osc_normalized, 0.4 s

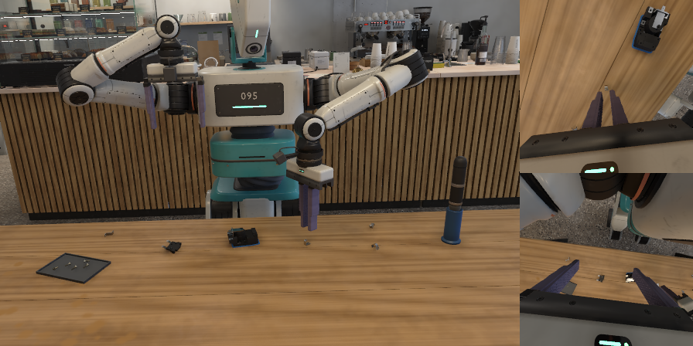R 231 -200 301, 0 0 -100, 0 100 0, 128. L 397 155 60, 0 0 -100, -81 -59 0, 17. Base. Camera 1406 72 552, -94 -4 -33, -3 100 -4

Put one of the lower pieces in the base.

[0.000, 0.000, 0.000, 0.000, 0.000, 0.000, -1.00, -0.001, -0.002, -0.113, 0.000, 0.000, -0.038, 0.73, 0.000, 0.000, 0.000]
